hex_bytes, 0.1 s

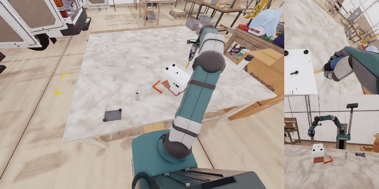R 409 444 722, 3 100 -8, 31 7 95, 28, tips 15 25 124, 24 68 125, 6 68 125. Base. Camera 800, 0 80 59, 100 0 0

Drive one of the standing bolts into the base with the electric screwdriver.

80E7FB83880780E814DDB800800800800800800800800800800800800
